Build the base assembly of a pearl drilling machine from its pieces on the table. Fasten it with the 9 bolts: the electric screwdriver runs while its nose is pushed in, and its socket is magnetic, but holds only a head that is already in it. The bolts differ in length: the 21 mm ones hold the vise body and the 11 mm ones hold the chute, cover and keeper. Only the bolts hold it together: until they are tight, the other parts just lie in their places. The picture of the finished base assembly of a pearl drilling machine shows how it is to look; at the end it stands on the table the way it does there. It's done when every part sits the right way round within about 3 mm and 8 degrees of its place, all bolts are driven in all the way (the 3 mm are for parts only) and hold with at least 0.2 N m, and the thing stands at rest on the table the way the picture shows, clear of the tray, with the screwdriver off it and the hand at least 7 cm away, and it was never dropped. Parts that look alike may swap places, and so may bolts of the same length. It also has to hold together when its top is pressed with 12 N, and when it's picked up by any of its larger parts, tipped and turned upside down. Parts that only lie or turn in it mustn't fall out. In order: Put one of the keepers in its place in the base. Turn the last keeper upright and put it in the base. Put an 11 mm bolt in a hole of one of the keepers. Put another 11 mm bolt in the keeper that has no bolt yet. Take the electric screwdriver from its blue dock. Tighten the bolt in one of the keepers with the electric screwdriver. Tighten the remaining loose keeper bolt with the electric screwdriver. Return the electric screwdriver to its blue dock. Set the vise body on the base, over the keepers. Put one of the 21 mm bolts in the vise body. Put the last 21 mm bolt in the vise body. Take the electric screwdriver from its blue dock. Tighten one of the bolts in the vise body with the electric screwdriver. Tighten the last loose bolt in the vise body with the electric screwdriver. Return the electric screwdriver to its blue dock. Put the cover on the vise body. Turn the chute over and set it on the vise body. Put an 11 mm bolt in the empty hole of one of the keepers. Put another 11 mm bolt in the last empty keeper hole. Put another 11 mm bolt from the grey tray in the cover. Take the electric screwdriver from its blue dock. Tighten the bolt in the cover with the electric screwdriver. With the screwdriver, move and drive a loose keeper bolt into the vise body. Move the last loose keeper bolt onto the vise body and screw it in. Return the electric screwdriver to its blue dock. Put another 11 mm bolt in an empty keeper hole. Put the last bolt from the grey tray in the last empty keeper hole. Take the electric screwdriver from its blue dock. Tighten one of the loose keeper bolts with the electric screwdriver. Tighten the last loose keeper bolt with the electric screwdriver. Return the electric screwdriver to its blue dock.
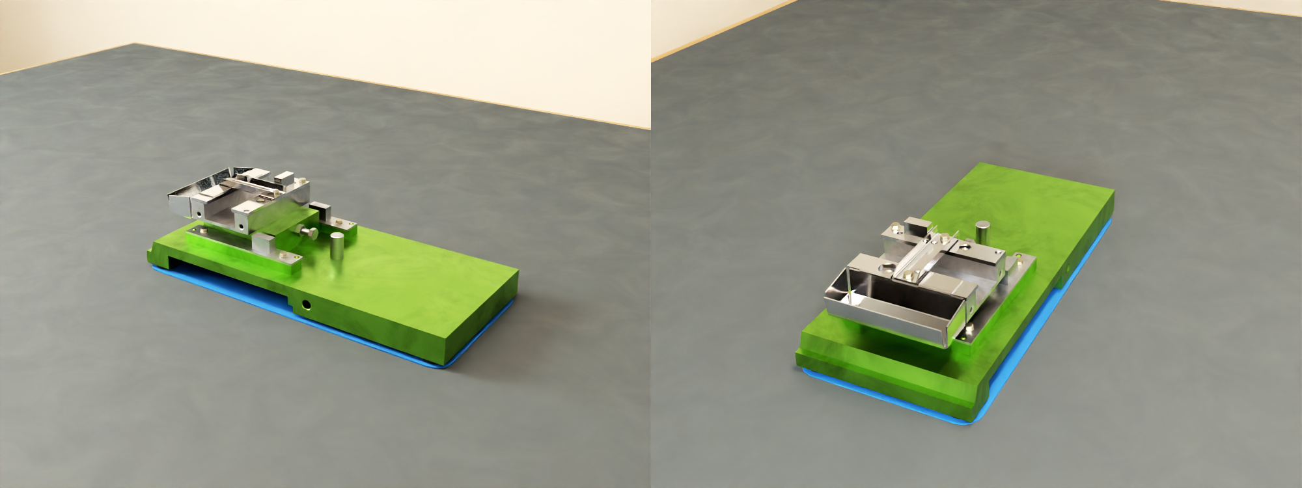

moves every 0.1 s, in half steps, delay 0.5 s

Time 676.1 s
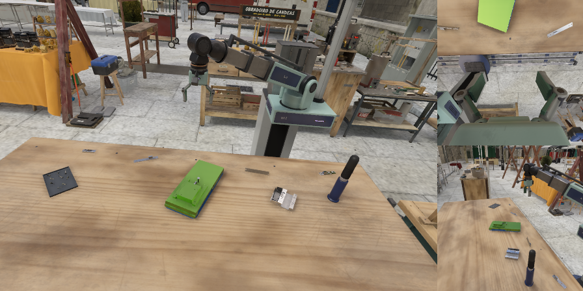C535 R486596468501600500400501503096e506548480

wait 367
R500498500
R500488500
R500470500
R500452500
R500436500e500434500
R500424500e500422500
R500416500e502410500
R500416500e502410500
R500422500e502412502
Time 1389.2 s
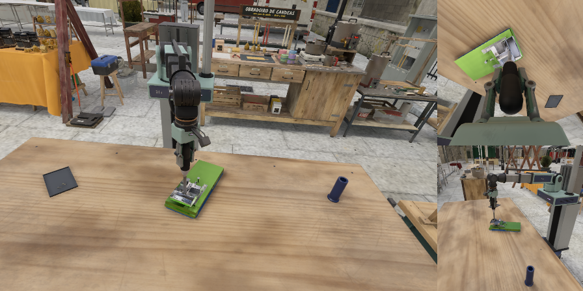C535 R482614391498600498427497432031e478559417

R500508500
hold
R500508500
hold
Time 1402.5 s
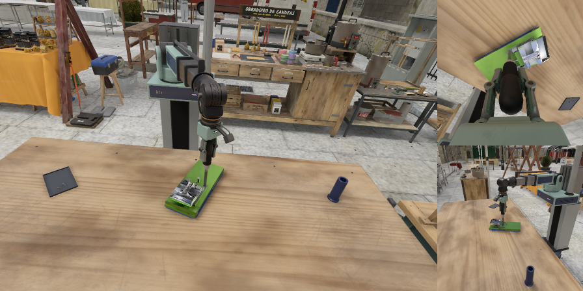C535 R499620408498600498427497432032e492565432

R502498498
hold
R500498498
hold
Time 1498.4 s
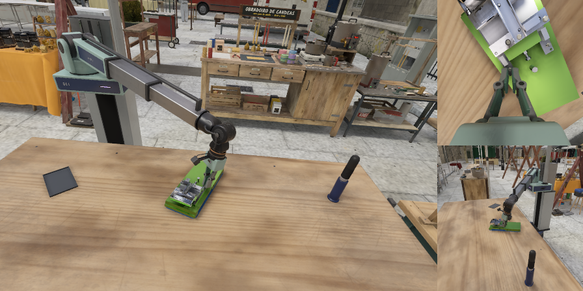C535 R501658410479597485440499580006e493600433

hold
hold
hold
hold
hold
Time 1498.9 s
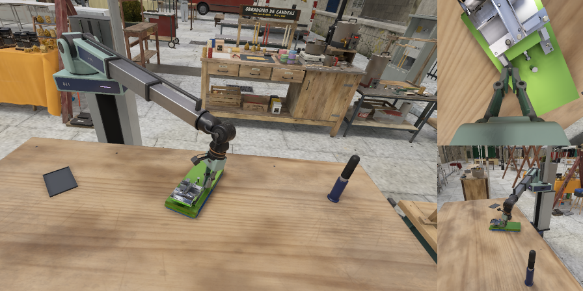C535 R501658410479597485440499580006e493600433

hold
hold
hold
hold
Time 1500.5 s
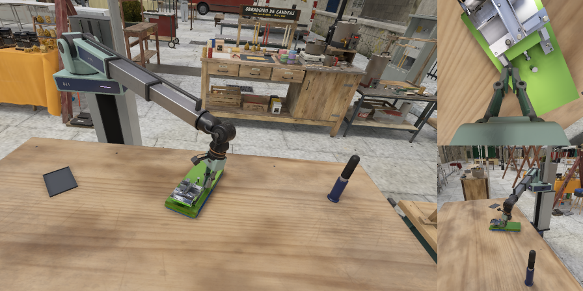C535 R501658410479597485440499580006e493600433

R500458498
R500436500502500500500
R502412500502500498500
R504390502504500496500
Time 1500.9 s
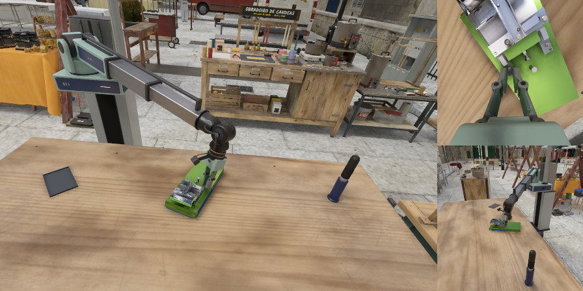C535 R501657410479597485440499580011e493600433

R506376504
R508368506504500494500
R507368510504500494500
R507370512504500494500
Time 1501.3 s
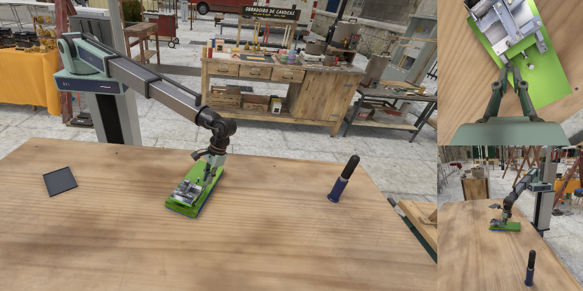C535 R501651410479597485440499580011e493595433

R503378514504500496500
R503390512504500496500
R503404510
R504418506502500496500
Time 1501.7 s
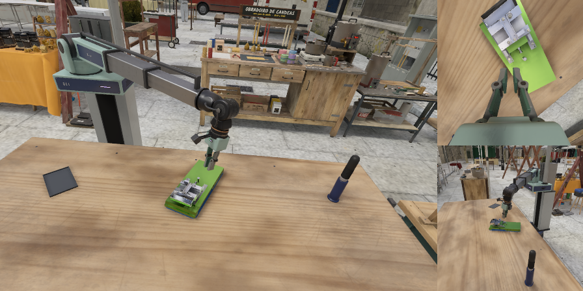C535 R502631411481597487440499580011e493578433

R504438504
R504452502
R502472502
hold
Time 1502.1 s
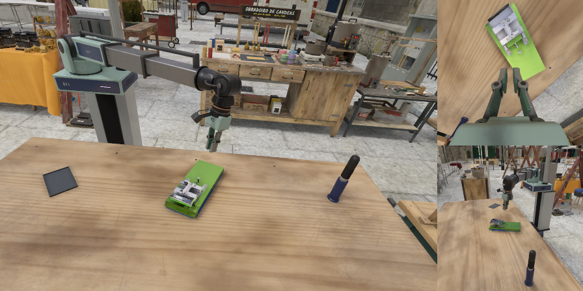C535 R503612413484598489440499580011e492560434

R500494500
hold
hold
hold
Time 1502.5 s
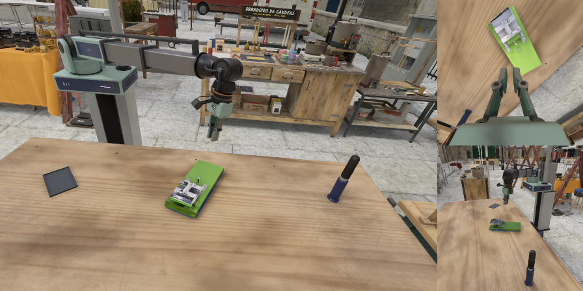C535 R503602413486598490440499580011e492550434

hold
hold
B500503500
B500509500
B500517500
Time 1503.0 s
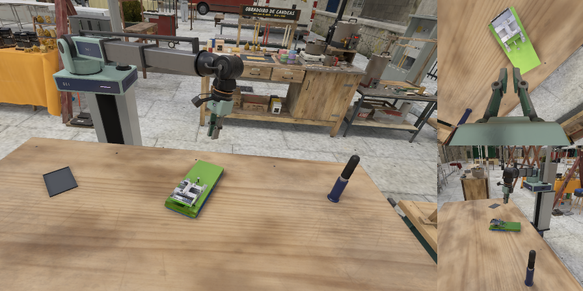C535 R503601413485598490440499580011e492548434

B501526500
B501534500
B501542500
B502549500
B502555500
B501560500
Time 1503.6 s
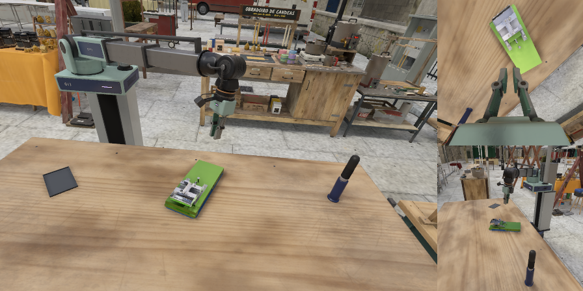C535 R506601413486598490440499580011e495548434

B502564500
B503568500
B502571500
B502573500
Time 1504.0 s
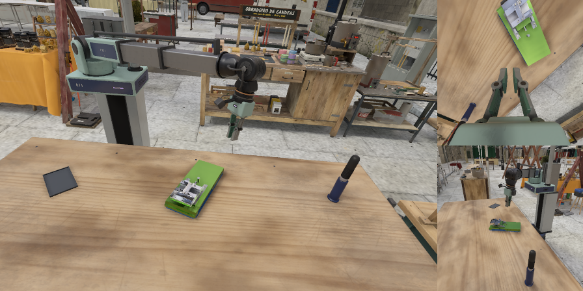C535 R523601413486598490440499580011e512548433

B502574500
B502574500
B502573500
B502570500
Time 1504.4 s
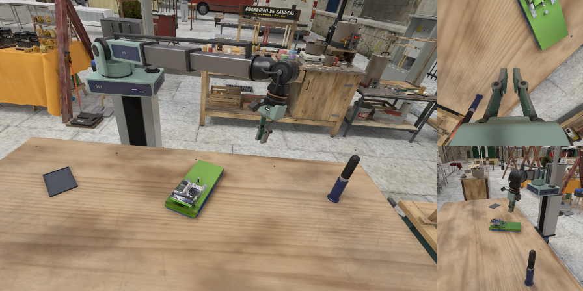C535 R553601411486598490440499580011e546548432

B502567500
B502563500
B502558500
B502552500
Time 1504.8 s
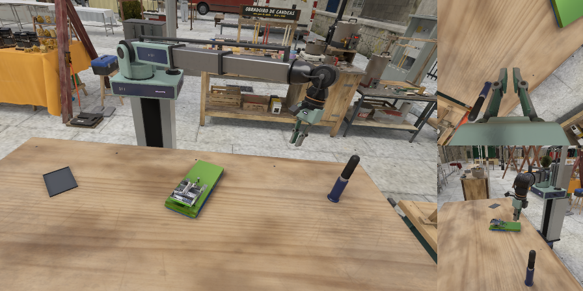C535 R581601411485598490440499580011e569548431

B502546500
B501539500
B500532500
B501523500
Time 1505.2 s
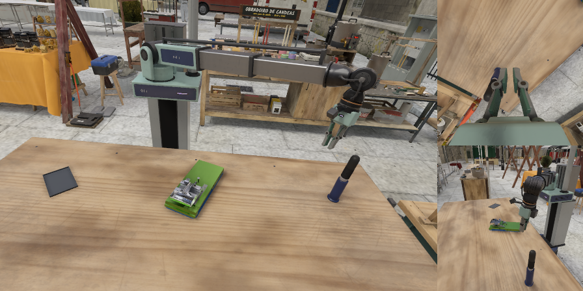C535 R609601410485598490440499580011e598548430

B501515500
hold
hold
hold
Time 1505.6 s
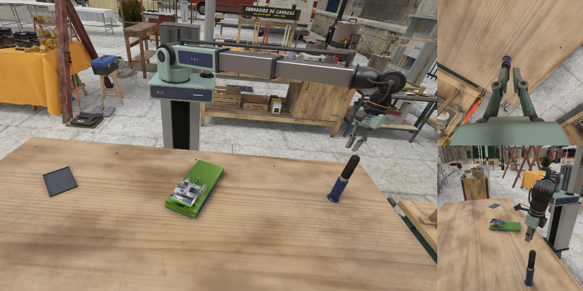C535 R629601409485598490440499580011e618548430

hold
hold
hold
hold
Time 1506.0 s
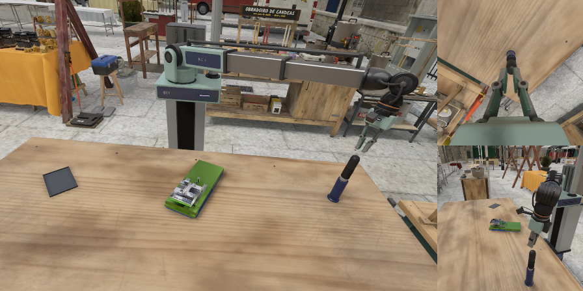C535 R636601409485598490440499580011e625548429

hold
hold
hold
hold
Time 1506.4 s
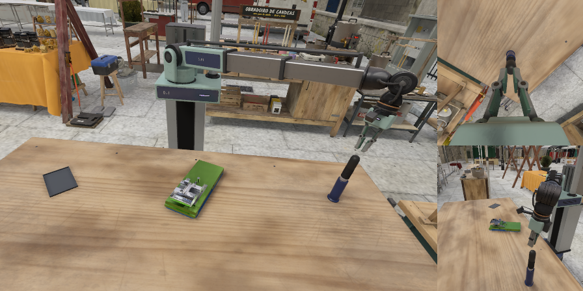C535 R636601409485598490440499580011e624548429

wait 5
R500500500500498500500
R502502498500492500500
R502502498502482498540
R504504496502470498540
R504504496504456496540
R506506494504442496540
R508506494506430496529
R508508492506422496500
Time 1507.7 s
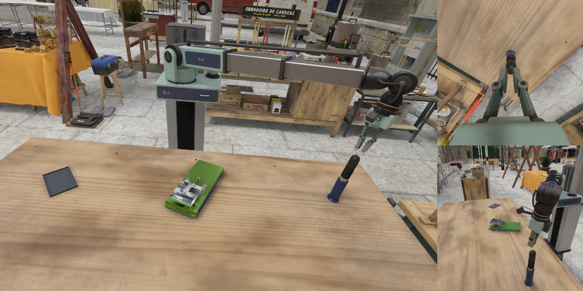C535 R636601409486598489437499577011e624548430

R508506492508418496500
R506506494508416496500
R506506496510414497500
R506506496508414498500
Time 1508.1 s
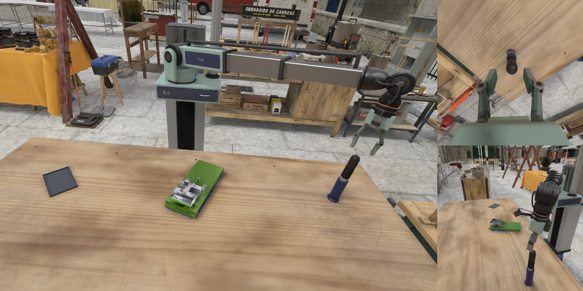C535 R637602408490599489421499561057e623548429

R508506496508414500500
R508504494508416500500
R508504496508420502500
R506504494508426502500
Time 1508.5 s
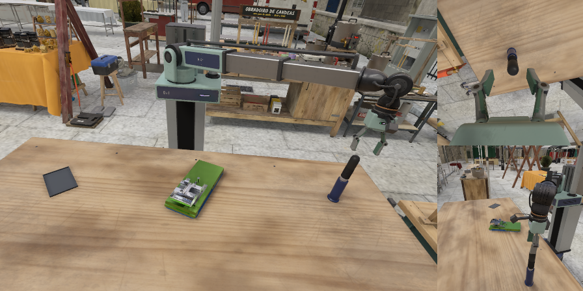C535 R638603407497599490402499521064e621549428

R506506496506434502500
R506506496506446502500
R504506496504456502500
R502504496504468502500
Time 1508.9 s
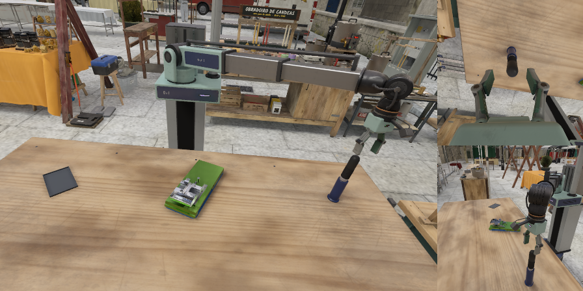C535 R639603407501600495403499474064e620550426

R502504498502476502500
hold
hold
hold
